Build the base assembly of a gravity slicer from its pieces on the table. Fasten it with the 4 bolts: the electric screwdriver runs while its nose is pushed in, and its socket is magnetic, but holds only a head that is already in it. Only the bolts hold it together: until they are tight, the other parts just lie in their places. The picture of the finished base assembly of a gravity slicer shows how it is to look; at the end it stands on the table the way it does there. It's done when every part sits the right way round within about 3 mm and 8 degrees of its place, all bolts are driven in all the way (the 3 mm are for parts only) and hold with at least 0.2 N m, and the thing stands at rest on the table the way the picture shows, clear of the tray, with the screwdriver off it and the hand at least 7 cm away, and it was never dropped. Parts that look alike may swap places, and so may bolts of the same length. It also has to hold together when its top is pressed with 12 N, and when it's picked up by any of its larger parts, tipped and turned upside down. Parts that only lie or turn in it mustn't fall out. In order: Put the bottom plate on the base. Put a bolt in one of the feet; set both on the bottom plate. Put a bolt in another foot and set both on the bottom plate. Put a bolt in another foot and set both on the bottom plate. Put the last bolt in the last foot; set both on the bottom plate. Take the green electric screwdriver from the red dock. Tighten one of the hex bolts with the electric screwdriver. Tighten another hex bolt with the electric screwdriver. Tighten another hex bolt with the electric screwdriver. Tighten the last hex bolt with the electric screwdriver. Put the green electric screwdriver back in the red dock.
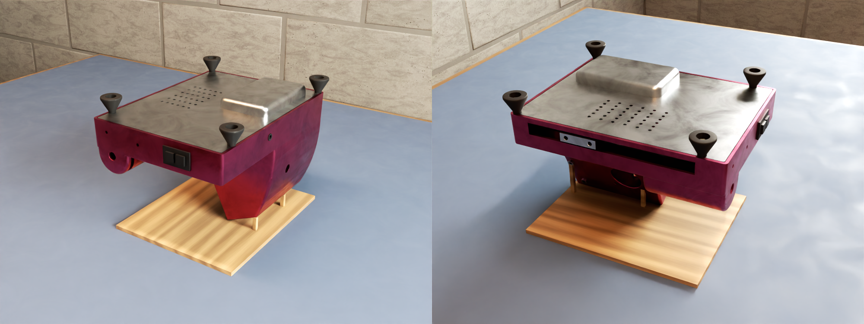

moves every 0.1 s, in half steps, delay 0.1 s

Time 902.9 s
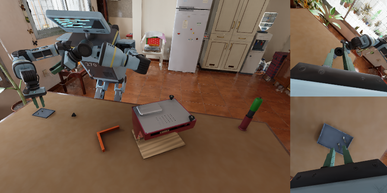C533 R331654442509598481409500458024e277592511 L385578425417554490474478594028e500576451

L500502500472522492500
L500502500478516493500
L500502500483512496500
L500500500490506498500
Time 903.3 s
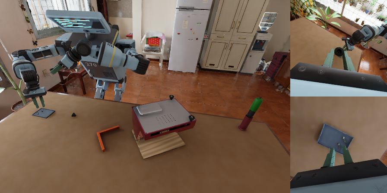C533 R331654442509598481409500458024e277592511 L385579425418557490487498599028e499576451

hold
hold
hold
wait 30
R500500500500500500494
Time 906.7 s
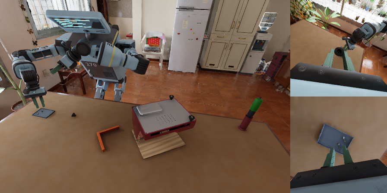C533 R331654442509598481409500458024e277592511 L385579425418557490488500599028e498576451

R503508495
R507518486500500500496
R508526485
R507528486
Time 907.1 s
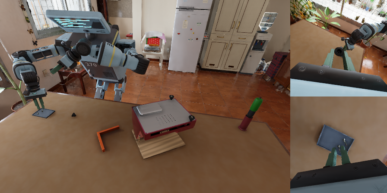C533 R332657440509598481409500458015e278594509 L385579425418557490488500599028e498576451

R505524490
R502518496
hold
hold
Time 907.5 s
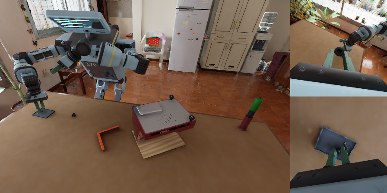C533 R332661439509598481409500458015e279596508 L385579425418557490488500599028e498576451

R500500500500500500485
hold
hold
hold
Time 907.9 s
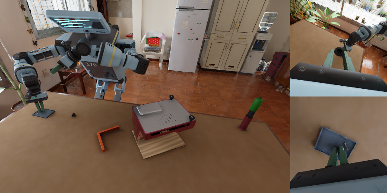C533 R332661439509598481409500458008e279596508 L385579425418557490488500599028e498576451

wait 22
R500496500
R500480500
R502456499499498498500
R505426496496494493500
R510408497494488484500e485464513
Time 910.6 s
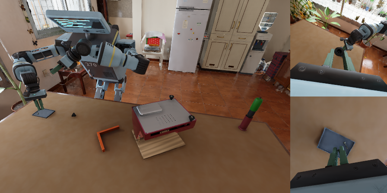C533 R333652438511597480410501456008e278593509 L385579425418557490488500599028e498576451

R516402494493482477500
R522406495491478471500
R523408493490478469500
R524410495488480471500
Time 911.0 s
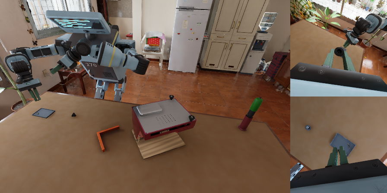C533 R337631437533592477419514443008e275587513 L385579425418557490488500599028e498576451

R526410493487480469500
R529412494485480471500
R530416492485480471500e498492504
R530418492484480472500
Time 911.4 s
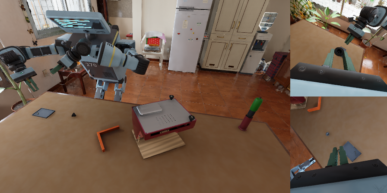C533 R343612436555579474433523429008e274586515 L385579425418557490488500599028e498576451

R532418491482482470500
R535420491482482470500
R539420490482484470500
R542424490481484472500
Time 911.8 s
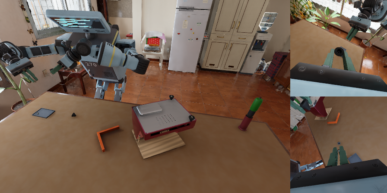C533 R350594434574562473449525418008e275586513 L385579425418557490488500599028e499576451

R542430488480486470500
R542434488480486470500e511512480
R543438489478486471500 Le500496500
R546442489478488471500
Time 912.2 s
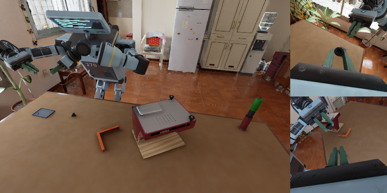C533 R359580431588541474463521409008e278588508 L385579425418557491488500599028e498576451

R546446486477490470500
R546456486477490470500
R548460488477490470500
R549466489477492470500
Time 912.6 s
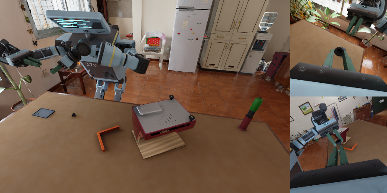C533 R369570428596516476474511404008e283595502 L385579425418557490488500599028e499575451

R551472488477494470500
R551480488479494473500
R556492489485496479500
R553500488491498487500
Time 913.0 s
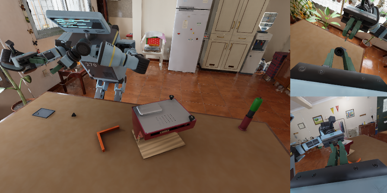C533 R381565426598494479479501402008e292604496 L385579425418557490488500599028e499575451

R536510493
R514516498
hold
hold
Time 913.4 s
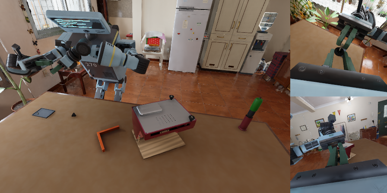C533 R385567425598492480480500402008e295607494 L385579425418557490488500599028e499575451

hold
R500502500
hold
hold
hold
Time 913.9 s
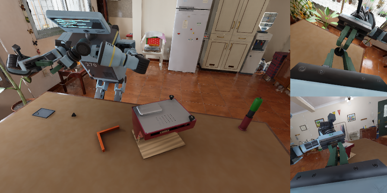C533 R385568425598492480480500402008e295607494 L385579425418557490488500599028e499575451

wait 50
R500502500
R500508500
R500510500
R500510500
hold
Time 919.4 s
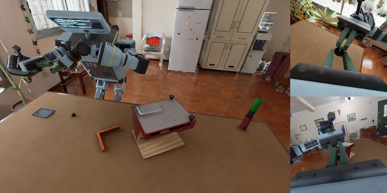C533 R385569425598492480480500402008e295608495 L385579425418557490488500599028e499575451

hold
hold
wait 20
R500500500500500497500
R500498500
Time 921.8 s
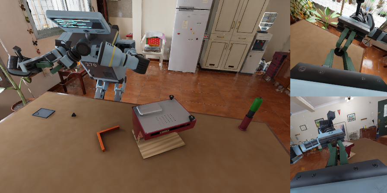C533 R385570425597491480480500402008e295609495 L385579425418557490488500599028e499575451

R500502500500500497500
R500508500
R500512500
R500508500
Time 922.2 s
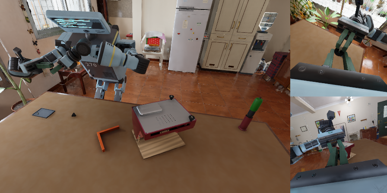C533 R385571425597490480479500402008e296610495 L385579425418557490488500599028e499575451

hold
hold
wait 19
R500500500500500500514
R500500500500500500510
